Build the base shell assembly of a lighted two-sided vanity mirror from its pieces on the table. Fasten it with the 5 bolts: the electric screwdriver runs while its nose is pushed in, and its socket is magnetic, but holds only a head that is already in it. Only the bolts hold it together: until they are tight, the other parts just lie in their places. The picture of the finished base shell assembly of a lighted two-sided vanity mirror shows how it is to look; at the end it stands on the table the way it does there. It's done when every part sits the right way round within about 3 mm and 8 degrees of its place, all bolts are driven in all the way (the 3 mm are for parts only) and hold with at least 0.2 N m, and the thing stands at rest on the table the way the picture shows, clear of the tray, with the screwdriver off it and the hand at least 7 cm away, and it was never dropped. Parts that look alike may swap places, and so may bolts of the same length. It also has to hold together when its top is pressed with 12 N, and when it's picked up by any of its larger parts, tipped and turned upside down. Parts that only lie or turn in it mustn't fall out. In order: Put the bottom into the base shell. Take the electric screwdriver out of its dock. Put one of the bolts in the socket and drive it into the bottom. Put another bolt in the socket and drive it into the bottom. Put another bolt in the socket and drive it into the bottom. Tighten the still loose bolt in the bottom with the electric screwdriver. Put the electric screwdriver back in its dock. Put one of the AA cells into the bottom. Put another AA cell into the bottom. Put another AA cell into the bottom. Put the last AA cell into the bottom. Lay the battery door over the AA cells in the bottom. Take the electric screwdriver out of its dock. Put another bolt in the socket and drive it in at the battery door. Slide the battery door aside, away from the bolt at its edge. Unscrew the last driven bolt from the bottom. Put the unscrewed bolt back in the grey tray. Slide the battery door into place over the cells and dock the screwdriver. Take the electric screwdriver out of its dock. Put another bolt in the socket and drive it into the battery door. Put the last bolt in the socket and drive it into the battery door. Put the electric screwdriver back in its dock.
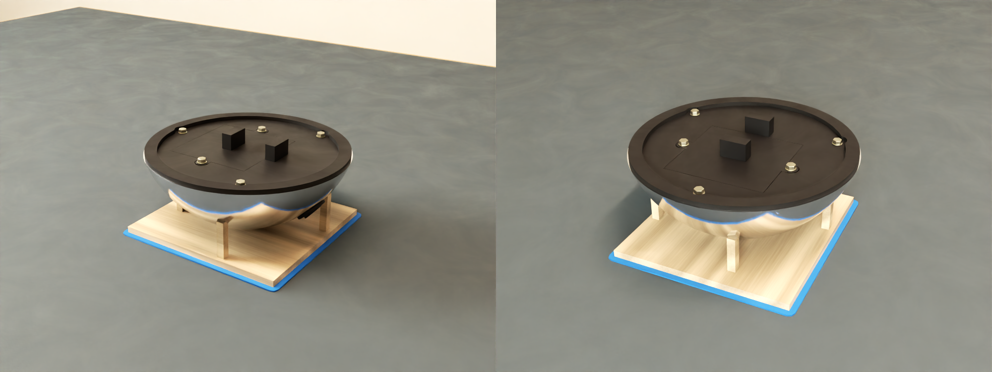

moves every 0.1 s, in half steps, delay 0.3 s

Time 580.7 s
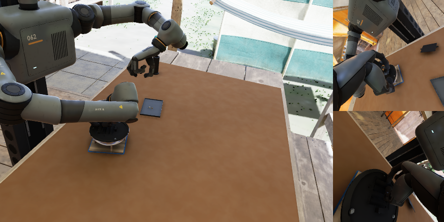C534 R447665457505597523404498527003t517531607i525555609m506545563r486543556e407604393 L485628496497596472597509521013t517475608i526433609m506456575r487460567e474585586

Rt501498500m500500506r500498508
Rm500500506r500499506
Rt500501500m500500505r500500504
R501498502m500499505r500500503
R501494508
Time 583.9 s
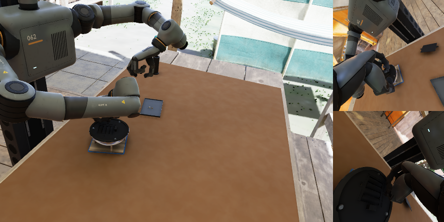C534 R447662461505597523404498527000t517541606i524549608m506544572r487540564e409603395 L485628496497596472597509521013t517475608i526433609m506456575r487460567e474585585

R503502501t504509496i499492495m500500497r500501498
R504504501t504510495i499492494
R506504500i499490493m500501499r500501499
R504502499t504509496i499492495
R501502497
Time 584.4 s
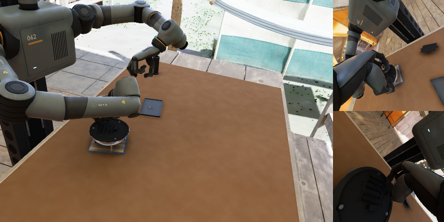C534 R448662461505597523404498527000t515543606i524548608m506544568r487541560e409603395 L485628496497596472597509521013t517475608i526433609m506456575r487460567e474585585

R499504496t504508496i499493495r500500501
R499504496t504506497i500495496m500500501
R499504498t503506497r500500502
R501504497t504510495i500491494m500499501
R501504496t504514492i499487491r500500499
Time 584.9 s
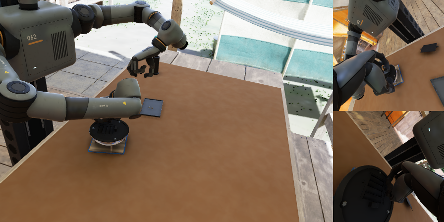C534 R449663461505597523404498527000t515542607i524548608m506545567r487542559e409604395 L485628496497596472597509521013t517475608i526433609m506456575r487460567e474585586

R499504496t504513492i499488491m500500499
R499506496t503509495i499492494
Rt504505498i500496497m500501500r500500501
R499502498t504508496i499493495m500500501
Rt504510494i499490493r500500501
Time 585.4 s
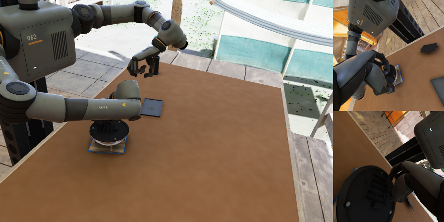C534 R449664460505597523404499527000t515543606i524548608m506544568r487542560e409604395 L485628496497596472597509521013t517475608i526433609m506456575r487460567e474585586

Rt504512493i499488492m500500499r500500499
Rt504511494i499490493m500500499
Rt504507497i499493496
Rt504505498i500495497m500500501r500500501
hold
Rt504505498i500496497m500500502
R499498503499498498500t504507496i500494495
R500496506t503508496i499492495
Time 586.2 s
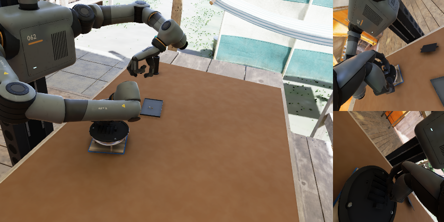C534 R449665459505597523404498527000t515543607i524549608m506544568r487542560e409604395 L485628496497596472597509521013t517475608i526433609m506456575r487460567e474585586

R501496508t504510494i499490493m500500499
R500492506t504511494i499489493
R498482507t504505496i500496495m500499501r500499502
R496474508t503501499i500500499m500499505r500499504
R496470508t503491501i501510501m500500506r500499505
R496472508t501486502i501515501r500499504
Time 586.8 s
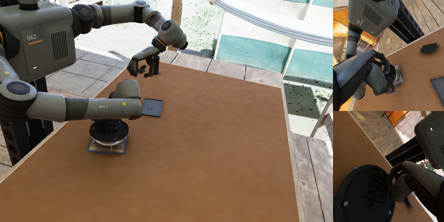C534 R449663461506597523404499526000t515543606i524548608m506544568r487542561e409603395 L485628496497596472597509521013t517475608i526433609m506456575r487460567e474585586

R498482505t501484502i501516501
Rm500500501r500500501
Rt501495500
Ri500501500
hold
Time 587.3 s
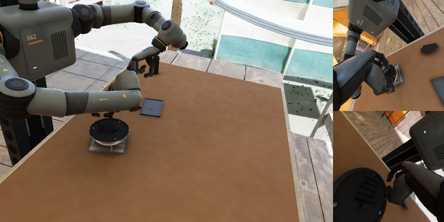C534 R448657463506597523404500526006t517531608i525563609m506544574r487540566e410601395 L485628496497596472597509521013t517475608i526433609m506456575r487460567e474585585

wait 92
Lt500501502i500497504m500500502
Lt499509510i501487512m500497517
Lt500521515i502472515m500481538
Lt500529513i503468510m500448545
Lt500528504i502476501m500445531
Li501489498m500462512
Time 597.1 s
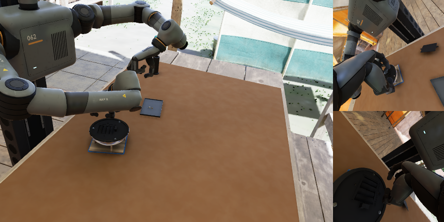C534 R448657463506597523404499526013t518526608i526567609m506544575r487540567e410601395 L485628496497596472597509521018t517477611i526428615m506457580r487460567e474585586

Lt500508498m500480500
hold
Lm500494499
Lt500501500
hold
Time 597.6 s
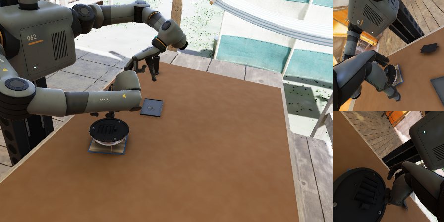C534 R448657463506597523404499526013t518526608i526567609m506544575r487540567e410601395 L485628496497596472597509521096t517511622i529397624m506399626r487460567e474585586

hold
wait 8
R499494498505500496500 L500496500496504499500
R497486497509500490500t500499500 L501494502491510499500
R496478495514498486500 L499492504487514500500
R498474494517498483500i500501500 L500492506483518500500
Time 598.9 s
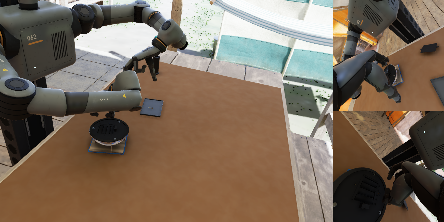C534 R448657463507597524404500526013t518526608i526567609m506544575r487540567e409601394 L485628496497596471598509520096t516513622i529396624m506393625r487460567e474585586

R499472492520498480500t500499500 L501492510480524499500
R499470490524498479500t500499500 L502494512478526499500
R499468490527498475500i500501500 L502496512476528498500
R499470490529498475500t500499500 L500498511475528496500
R498472488527498475500 L500500513477530495500
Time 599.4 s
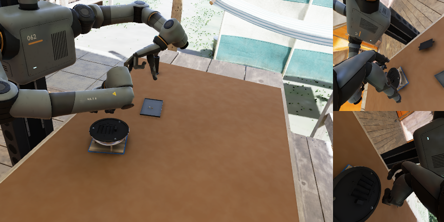C534 R448651462520590538404510526015t517525608i526568609m506544575r487540567e402601389 L486626497492591458600510502096t516513622i529396624m506393625r487460567e473586587

R498472488527498475500 L501504515477530495500
R499472490529498473500 L503504514477530495500
R499476490527498475500 L501506515477528495500
R500476487527498475500 L501506515476528494500
R500476487527500475500 L501508515478528493500
